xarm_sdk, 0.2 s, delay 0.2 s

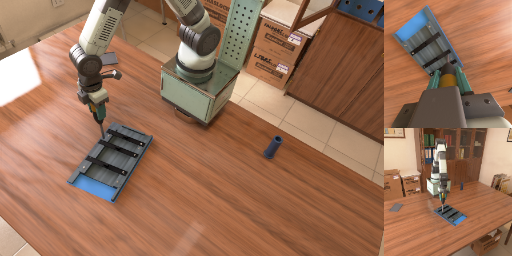R 402 -160 961, 0 0 -100, -13 -99 0, 37. Camera 781 397 1703, -56 -28 -78, -57 81 12
arm.set_servo_cartesian([402.4, -159.6, 961.4, 180.0, 0.1, -7.4])
arm.set_gripper_position(334)

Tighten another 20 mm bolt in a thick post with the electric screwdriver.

arm.set_servo_cartesian([489.6, -139.1, 964.2, 180.0, 0.0, -7.4])
arm.set_gripper_position(0)
